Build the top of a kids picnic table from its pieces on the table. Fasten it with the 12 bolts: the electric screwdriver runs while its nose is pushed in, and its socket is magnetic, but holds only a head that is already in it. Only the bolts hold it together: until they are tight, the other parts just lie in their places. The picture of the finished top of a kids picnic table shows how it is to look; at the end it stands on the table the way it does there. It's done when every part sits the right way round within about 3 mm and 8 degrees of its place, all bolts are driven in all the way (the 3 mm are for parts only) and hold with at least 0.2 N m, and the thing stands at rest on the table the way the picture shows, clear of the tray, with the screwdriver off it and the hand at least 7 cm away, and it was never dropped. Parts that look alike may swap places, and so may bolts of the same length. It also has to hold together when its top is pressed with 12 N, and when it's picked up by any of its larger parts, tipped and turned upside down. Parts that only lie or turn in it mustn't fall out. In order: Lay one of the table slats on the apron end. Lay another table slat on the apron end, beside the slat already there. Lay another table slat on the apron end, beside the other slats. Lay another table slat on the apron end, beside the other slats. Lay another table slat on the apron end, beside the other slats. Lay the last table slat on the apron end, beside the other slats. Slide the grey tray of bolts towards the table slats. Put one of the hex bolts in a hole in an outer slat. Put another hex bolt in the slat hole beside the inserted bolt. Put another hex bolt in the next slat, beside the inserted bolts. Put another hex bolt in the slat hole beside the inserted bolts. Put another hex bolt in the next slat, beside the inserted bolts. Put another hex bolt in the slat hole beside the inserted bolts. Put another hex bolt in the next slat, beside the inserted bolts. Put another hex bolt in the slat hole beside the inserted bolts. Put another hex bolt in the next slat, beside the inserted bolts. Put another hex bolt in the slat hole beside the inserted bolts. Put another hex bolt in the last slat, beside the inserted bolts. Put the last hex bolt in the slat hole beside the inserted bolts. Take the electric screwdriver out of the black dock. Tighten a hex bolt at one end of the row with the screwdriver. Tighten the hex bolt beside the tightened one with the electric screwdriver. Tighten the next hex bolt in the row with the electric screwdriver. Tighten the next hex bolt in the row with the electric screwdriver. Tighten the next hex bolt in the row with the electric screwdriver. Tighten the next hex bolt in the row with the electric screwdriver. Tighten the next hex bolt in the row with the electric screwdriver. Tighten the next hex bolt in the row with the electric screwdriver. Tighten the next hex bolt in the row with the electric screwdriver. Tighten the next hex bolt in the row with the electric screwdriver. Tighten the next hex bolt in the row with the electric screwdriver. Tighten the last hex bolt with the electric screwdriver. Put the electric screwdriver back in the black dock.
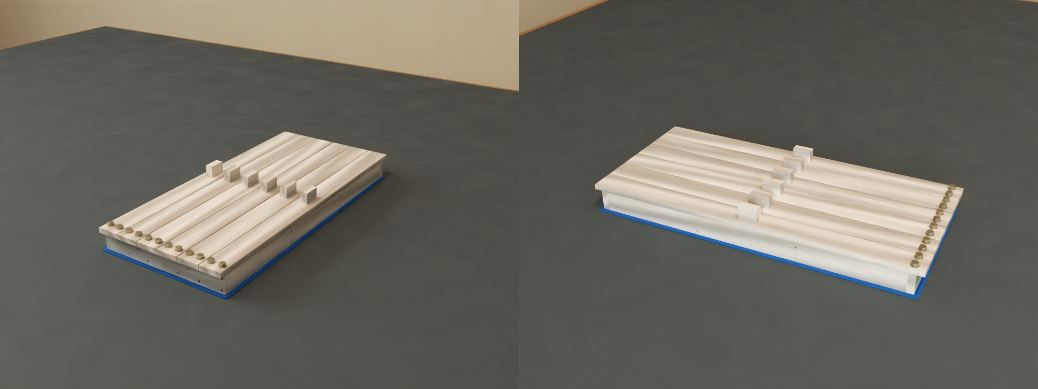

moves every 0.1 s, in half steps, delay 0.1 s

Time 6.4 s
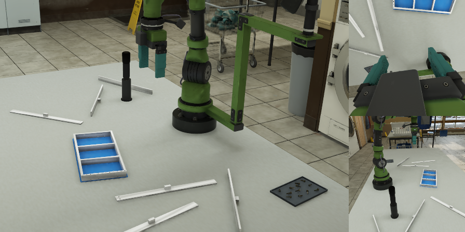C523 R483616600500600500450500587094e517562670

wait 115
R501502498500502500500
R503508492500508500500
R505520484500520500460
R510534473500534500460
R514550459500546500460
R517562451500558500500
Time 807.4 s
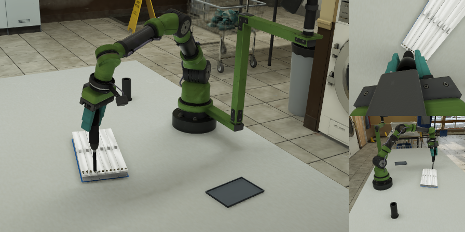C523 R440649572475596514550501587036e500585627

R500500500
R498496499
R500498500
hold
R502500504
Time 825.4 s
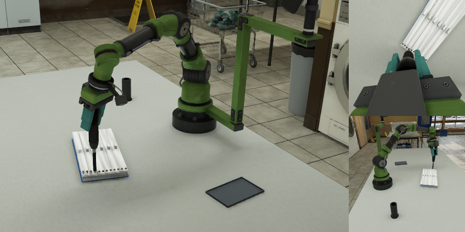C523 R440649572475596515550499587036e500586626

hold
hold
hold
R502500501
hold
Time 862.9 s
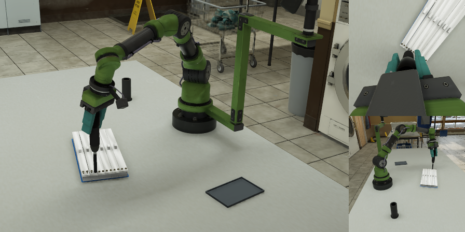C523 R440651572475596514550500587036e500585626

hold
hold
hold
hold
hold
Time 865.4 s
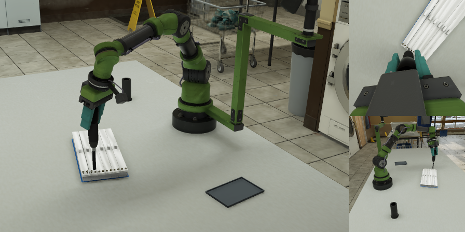C523 R439648572476596514548499588036e498586626

R492500497
hold
R500498500
hold
hold
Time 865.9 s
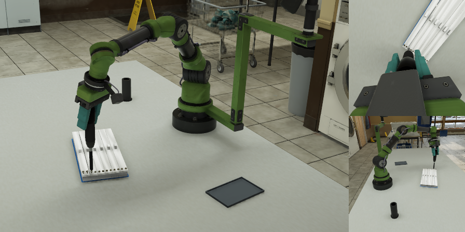C523 R437648571476596514550499587036e498587625

hold
hold
hold
hold
hold
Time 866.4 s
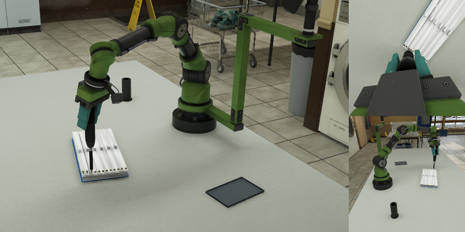C523 R437648571476596514550499587036e498587625

hold
hold
hold
hold
R500500500
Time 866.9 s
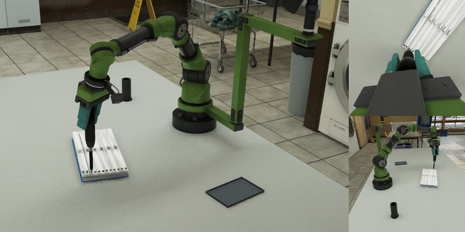C523 R437648571476596514550499587036e498587625

R501502498
R503504499
R502502501
R500500500
R500502500
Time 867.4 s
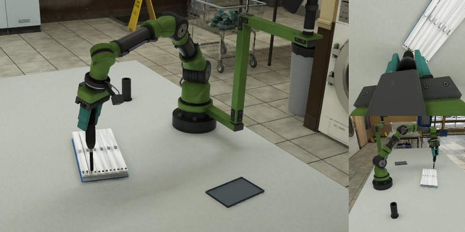C523 R437649571476596514550499587036e498587625

R500504500
R500506500
R500508500
R500510500
hold
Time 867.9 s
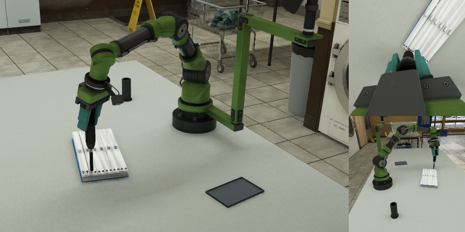C523 R437649571476596514550499587036e498587625

R500510500
hold
hold
R501506503500502500500
hold
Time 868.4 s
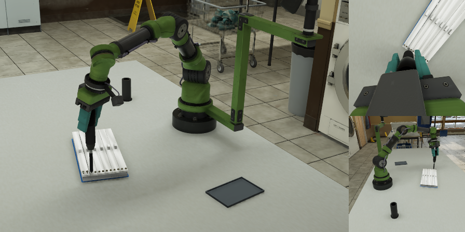C523 R437650571476596514550500587036e498587625

R499506502
hold
hold
hold
hold
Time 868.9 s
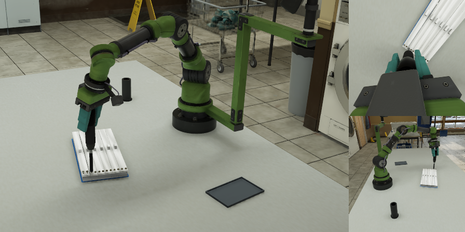C523 R437650571476596514550500586036e498587625

hold
hold
hold
hold
hold
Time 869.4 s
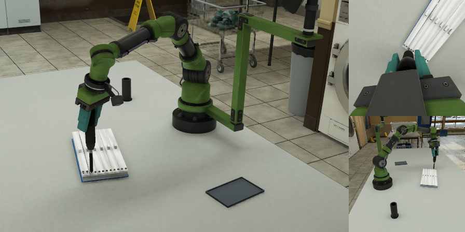C523 R437650571476596514550500586036e498587625

hold
hold
hold
hold
hold
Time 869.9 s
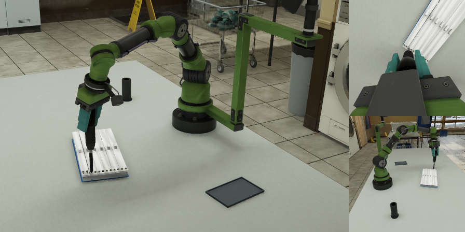C523 R437650571476596514550500586036e498587625

R499508502
hold
R499510502
hold
R500510500
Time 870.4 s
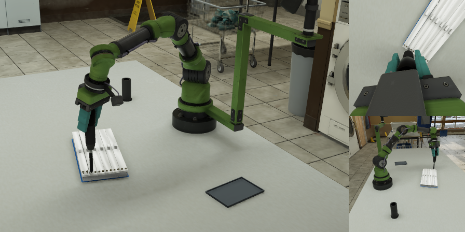C523 R437650571476596514550500586036e498587625

hold
hold
R501510503
hold
hold
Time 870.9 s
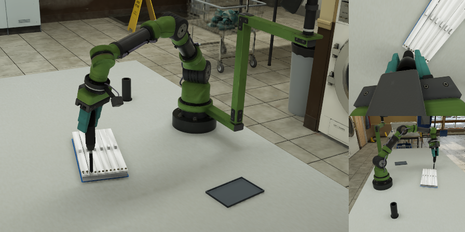C523 R437650571476596513550500586036e498587625

R500510500
hold
R499510502
hold
R499510502
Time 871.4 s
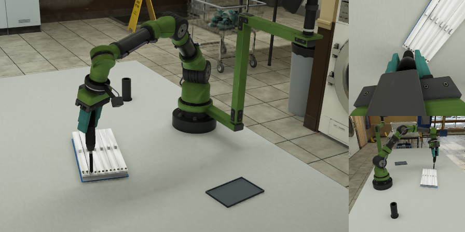C523 R437650571476596514550500587036e498587625

hold
hold
R501510503
hold
R500510500
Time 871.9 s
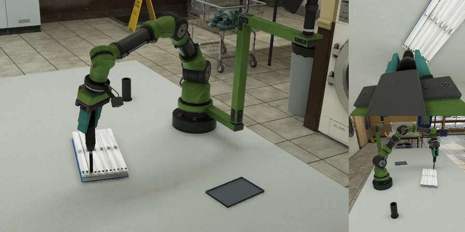C523 R437651571476596513550500587036e498587625

hold
hold
R501510503
hold
R499510502
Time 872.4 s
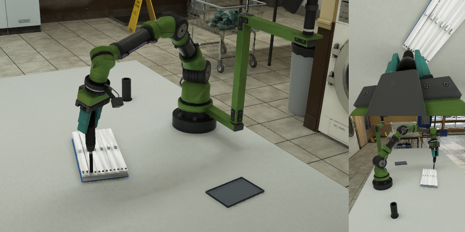C523 R437651571476596513550500587036e498587625

hold
hold
hold
hold
R500512500
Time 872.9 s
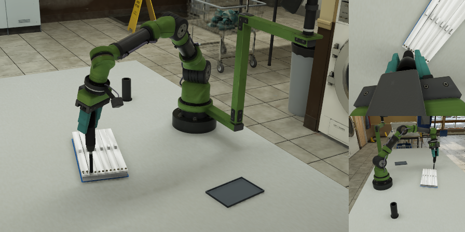C523 R437651571476596514550500587036e498587625

hold
hold
R501508503
hold
hold
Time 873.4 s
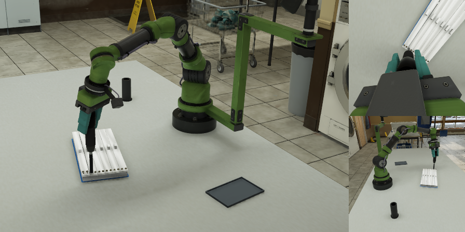C523 R437651571476596513550500587036e498587625

hold
hold
R499510502
hold
hold
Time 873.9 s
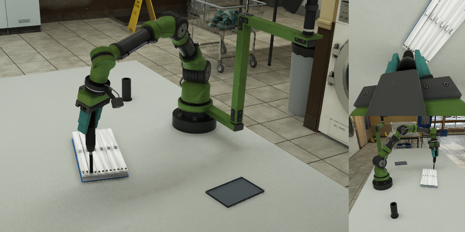C523 R437651571476596513549500587036e498587625

hold
hold
hold
hold
hold
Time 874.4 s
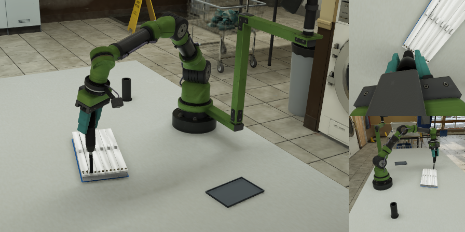C523 R437651571476596513550500587036e498587625

hold
hold
hold
hold
hold
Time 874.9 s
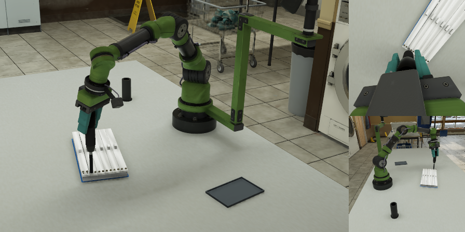C523 R437651571476596513550500587036e498587625

hold
hold
hold
hold
hold
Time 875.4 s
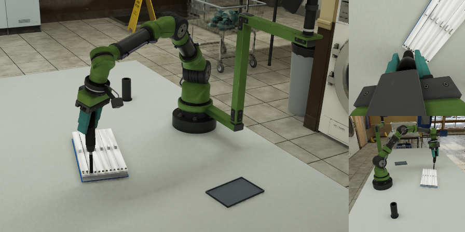C523 R437651571476596513550500587036e498587625

hold
hold
hold
hold
hold
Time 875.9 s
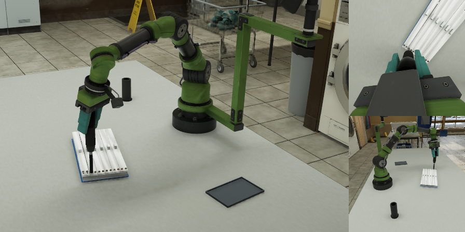C523 R437651571476596513550500587036e498587625

hold
hold
hold
hold
hold
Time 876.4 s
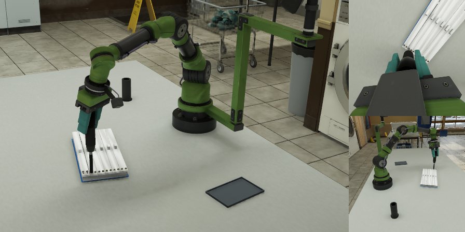C523 R437651571476596513550500587036e498587625

hold
hold
hold
hold
hold
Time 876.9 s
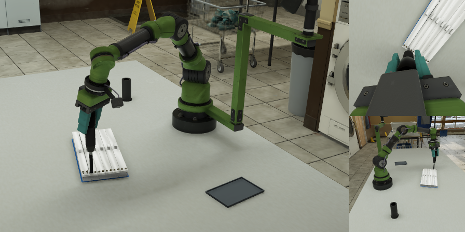C523 R437651571476596513550500587036e498587625

hold
hold
hold
hold
hold
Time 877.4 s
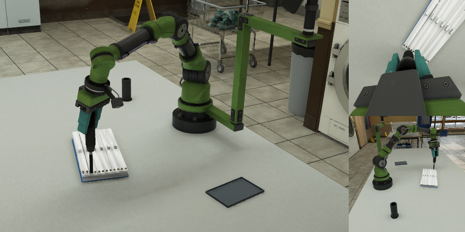C523 R437651571476596513550500587036e498587625

hold
hold
hold
hold
hold
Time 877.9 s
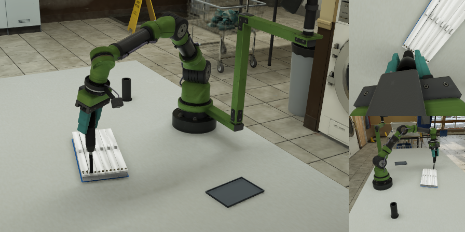C523 R437651571476596513550500587036e498587625

hold
hold
hold
hold
hold
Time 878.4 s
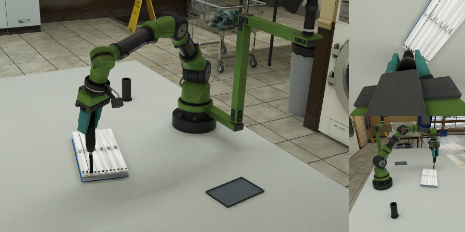C523 R437651571476596513550500587036e498587625

hold
hold
R500506500502496501500
R501500498502490501500
R501494498500488500500
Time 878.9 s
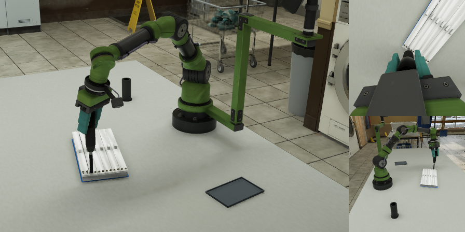C523 R437651571476596513549500587036e498587625

R501490498
R497486501499500497500
R495484504498504496500
R490490505494506494500
R483492504494504494500
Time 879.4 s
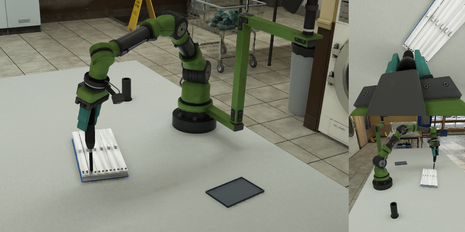C523 R437649572477597512546500589036e497586626

R478496505497504493500
R478498505495506492500
R482500505
R493500503498502499500
hold
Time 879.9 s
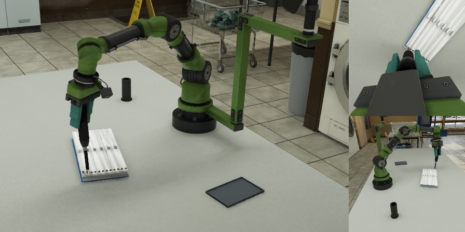C523 R432648573483598509550501587036e492588627

hold
hold
hold
hold
hold
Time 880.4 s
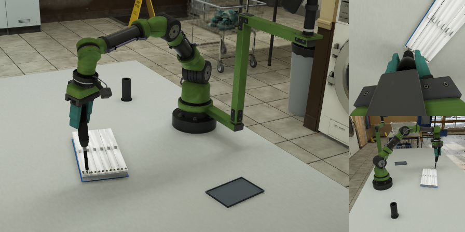C523 R432648573483598509550501587036e492588627

hold
hold
hold
hold
hold
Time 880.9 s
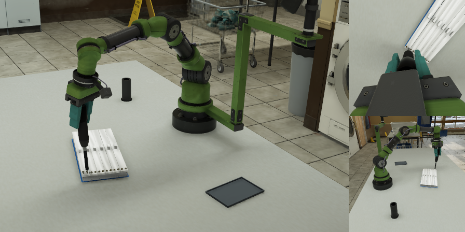C523 R432648573483598509550501587036e492588627

hold
hold
hold
hold
hold
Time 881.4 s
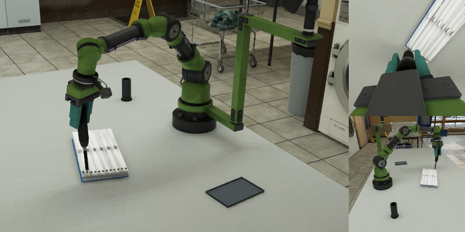C523 R432648573483598509550501586036e492588627

hold
hold
hold
hold
hold
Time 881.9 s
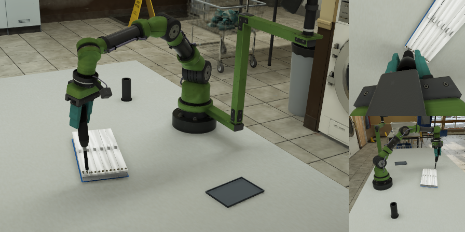C523 R432648573483598509550501586036e492588627

hold
hold
hold
hold
hold
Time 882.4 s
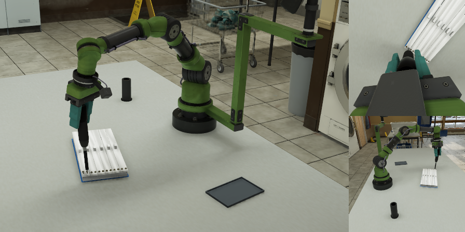C523 R432648573483598509550501586036e492588627

hold
hold
hold
hold
R498500499
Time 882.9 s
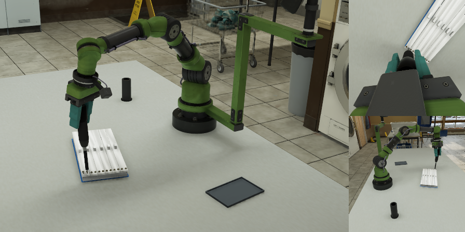C523 R432648573483598509550501586036e492588627

R498502499
R500502500
hold
R501500498
R501502498
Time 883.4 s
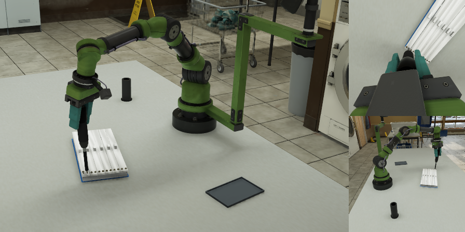C523 R431649573483598509550501587036e492588627

R502502501
hold
hold
hold
hold
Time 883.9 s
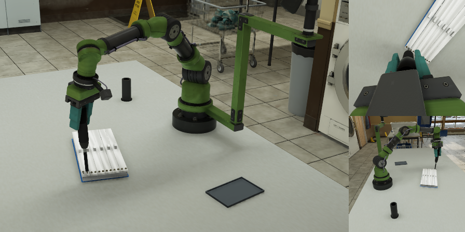C523 R432649573483598509550501586036e492588627

hold
hold
hold
hold
hold
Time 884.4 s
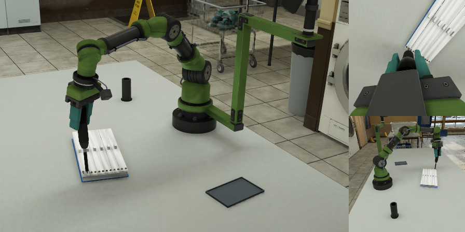C523 R432649573483598509550501586036e492588627

hold
hold
hold
hold
hold
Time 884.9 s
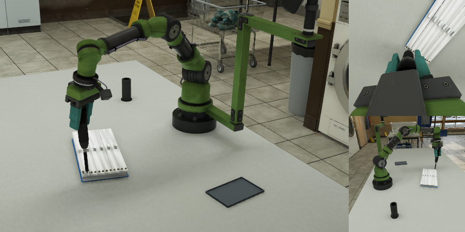C523 R432649573483598509550501586036e492588627

hold
hold
hold
hold
hold
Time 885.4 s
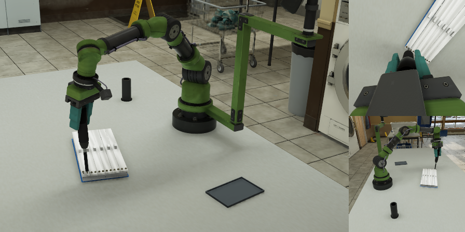C523 R432649573483598509550501586036e492588627

hold
hold
hold
hold
hold
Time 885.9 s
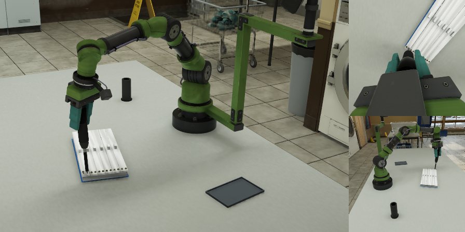C523 R432649573483598509550501586036e492588627

hold
hold
hold
hold
hold
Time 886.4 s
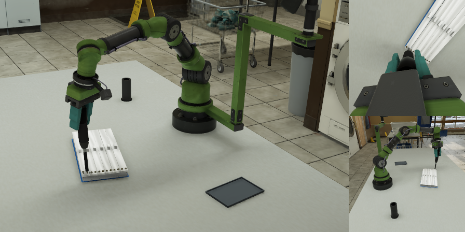C523 R432649573483598509550501586036e492588627

hold
hold
hold
hold
hold
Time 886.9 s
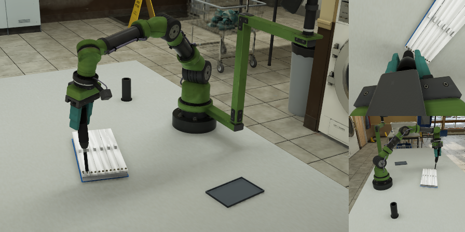C523 R432649573483598509550501586036e492588627

hold
hold
hold
hold
hold
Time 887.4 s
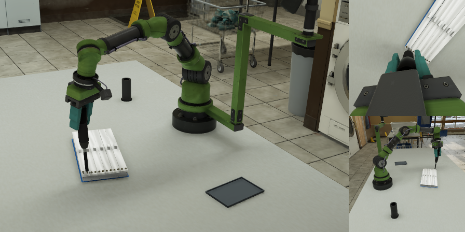C523 R432649573483598509550501586036e492588627

hold
hold
hold
hold
hold
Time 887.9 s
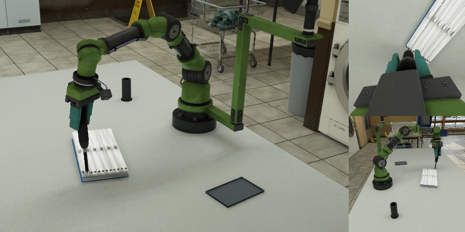C523 R432649573483598509550501586036e492588627

hold
hold
R501500498
R504500498502500501500
R506500494503500502500
